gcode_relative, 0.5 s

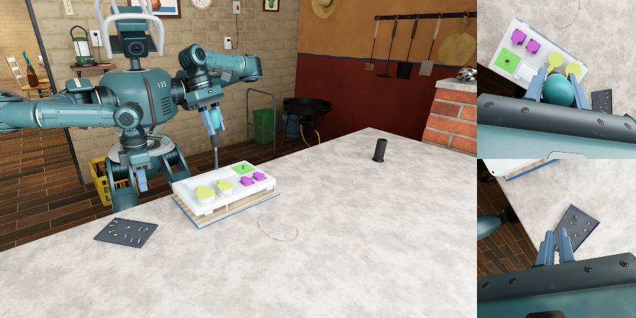R 448 -150 123, 1 0 -100, 100 -10 1, 9. L 494 76 260, 32 13 -94, 35 -94 -1, 35. Base. Camera 1165 -309 530, -74 51 -43, 57 82 -1

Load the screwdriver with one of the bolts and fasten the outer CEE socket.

T1 G91 G1 X0.0 Y0.0 Z0.0 A0.0 B0.0 C0.0 S9.3
T2 G91 G1 X0.0 Y0.0 Z0.0 A0.0 B0.0 C0.0 S0.3
M100 (base) 0.9 -61.5 0.0
